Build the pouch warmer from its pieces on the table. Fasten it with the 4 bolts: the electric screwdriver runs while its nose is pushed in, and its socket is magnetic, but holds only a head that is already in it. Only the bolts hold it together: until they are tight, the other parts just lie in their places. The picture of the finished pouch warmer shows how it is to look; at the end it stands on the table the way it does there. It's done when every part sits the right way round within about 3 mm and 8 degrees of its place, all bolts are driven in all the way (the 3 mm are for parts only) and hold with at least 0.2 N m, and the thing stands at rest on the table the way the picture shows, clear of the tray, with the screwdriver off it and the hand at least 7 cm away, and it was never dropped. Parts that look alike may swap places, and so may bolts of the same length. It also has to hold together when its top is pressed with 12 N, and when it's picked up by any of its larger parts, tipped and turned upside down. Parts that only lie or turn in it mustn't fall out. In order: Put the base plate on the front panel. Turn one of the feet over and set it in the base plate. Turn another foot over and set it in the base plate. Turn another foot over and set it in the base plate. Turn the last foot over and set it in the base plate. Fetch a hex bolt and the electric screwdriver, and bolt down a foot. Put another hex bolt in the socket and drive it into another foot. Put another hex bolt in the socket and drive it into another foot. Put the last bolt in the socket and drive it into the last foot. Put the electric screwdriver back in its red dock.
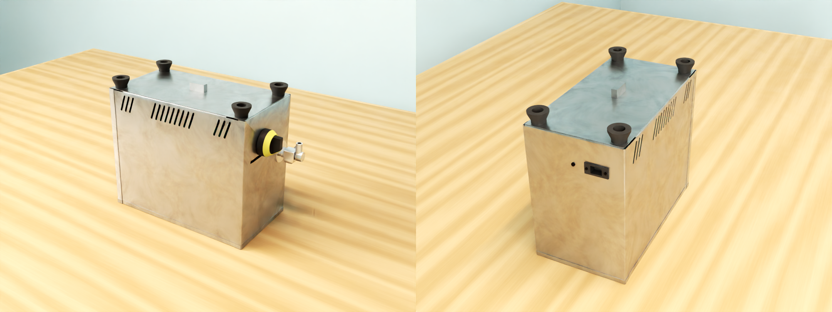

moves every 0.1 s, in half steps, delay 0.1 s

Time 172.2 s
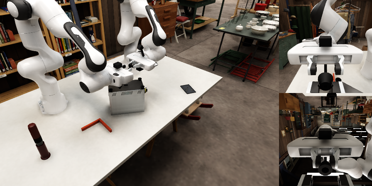C536 R482631494569499572428500569038e367551495 L486632497431500428428500569018e481551613

R509500510
R507500507
R507502507
hold
R502500503
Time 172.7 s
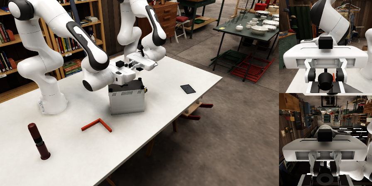C536 R485631496569499572428500569038e368551495 L486632497431500428428500569018e481551613

R500500500500500500497
R500500500
hold
R500500500500500500497
hold
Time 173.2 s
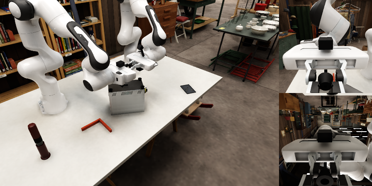C536 R485631497569499572428500569035e368551495 L486632497431500428428500569018e481551613

R500500500500500500497
hold
R500500500500500500497
hold
R500500500500500500497
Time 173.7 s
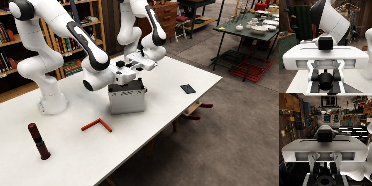C536 R485631497569499572428500569026e368551495 L486632497431500428428500569018e481551613

hold
R500500500500500500497
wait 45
L500500500500500500514
hold
hold
hold
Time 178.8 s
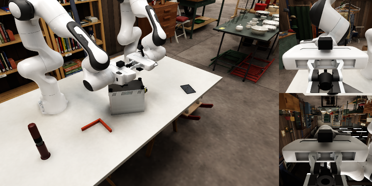C536 R485631497569499572428500569024e368551495 L486632497431500428428500569022e481551613

L501500502
R495500496498498501500 L507500507
R487504492495496503500 L515500514
R479510490490490509500 L527504525502504499500
R472518495481480515500 L540512534505514497497
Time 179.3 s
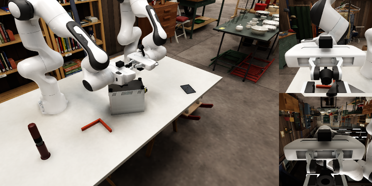C536 R484632496568501573427500568024e368551495 L487632499431500428428500569032e481551614

R469526501471468522500 L555524538509528489500
R467534505460460527500 L564536541513542484500
R466538506453456527500 L574546542516556477497
R466538506448454523500 L581556544514564471497
R467538508446452520500 L585560547512568468497
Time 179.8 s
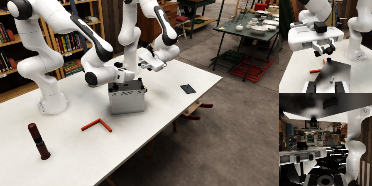C536 R475639496542535584411500545024e367551496 L501638508414514451450500587028e495554610

R470538509444452516500 L583562548511570466497
R467540505442452510500 L586562546507570464497e579552463
R466540506441452506500 L589562546501570463497
R467540505441454501500 L590560543495570465497
R467540505442454496500 L586560541491570465497
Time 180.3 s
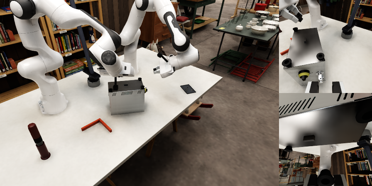C536 R466650497502576565400501503024e367550499 L524654521411544509510501600020e517566600

R468540507441452491500 L585562539489570466497
R468538507442452486500 L586562541485570467497
R471534507448456484500 L585562539480570470500
R475530505456462481500 L588560537477568472500
R482522505467472484500 L587562536473568475500
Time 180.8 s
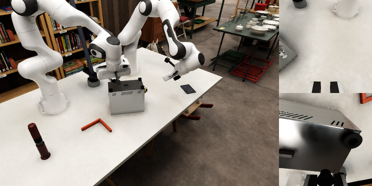C536 R458660498493598518408500462024e360550508 L546670532445569547566501575014e521572594

R488514503478482488500e480504531 L588558537470570477500
R496508501488490493500 L589556539468570481500
L591556538466570485500
R498500501 L590556536464568490500
L587556536462568494500
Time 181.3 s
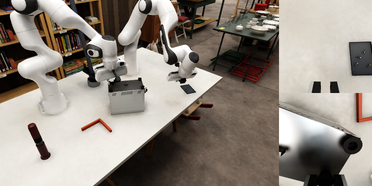C536 R456663499500600500415500448024e355551514 L569685542488588546597502522014e521569598

L587556536463568499500
L584558535463568503500
L577554532467562508500e558530550
L566548530471554510500
L551536521477542508500
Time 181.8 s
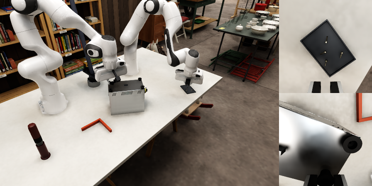C536 R456663499500600500414500448024e355551514 L591700551505598517593502462014e530572608

L535524513485528506500
L518510505491514501500
L507504503
hold
L500500500500498500500
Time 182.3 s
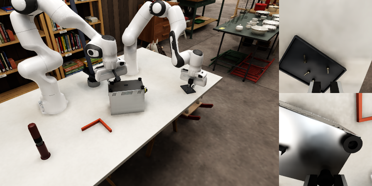C536 R456663499500600500415500448024e355551514 L599705554503600504581500442014e537578615

L500500500
hold
hold
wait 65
L499502498500502500500
L499508496500508500500
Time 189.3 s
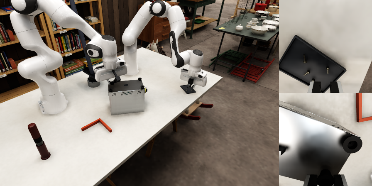C536 R456663499500600500414500448024e355551514 L599705554503600504582500442014e537578615

L497514492500512500500
L497518492500516500500
L497520492500516500500
L499520496500512500500
L499514496500506500500
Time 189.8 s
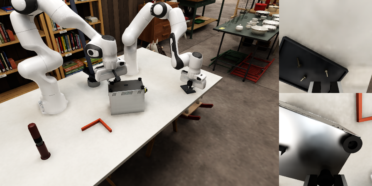C536 R456663499500600500414500448024e355551514 L599710552503600504574500433014e539580614

L502508499
L500506500
hold
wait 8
L500502500
hold
